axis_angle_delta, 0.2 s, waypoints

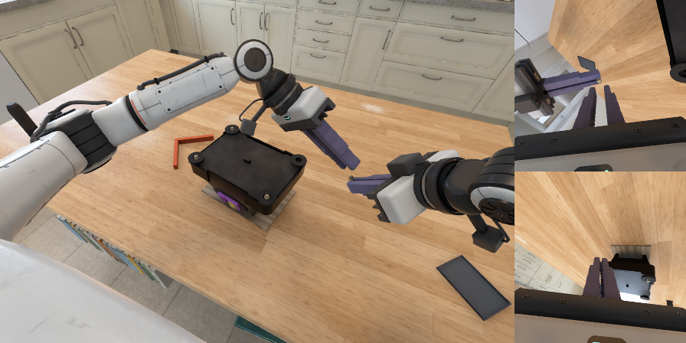R 511 -14 183, 48 46 -75, -81 56 -18, 4. L 532 18 217, 8 -76 -64, 52 58 -63, 17. Base. Head 25 47. Camera 142 33 560, 62 29 -73, 42 -91 0

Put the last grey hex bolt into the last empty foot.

right position: 0.0 0.0 0.0; gripper: 0.0
left position: -0.3 -0.5 -0.9; rotation: -0.94 0.33 -0.08 0.9
base: 0.0 0.0 0.0
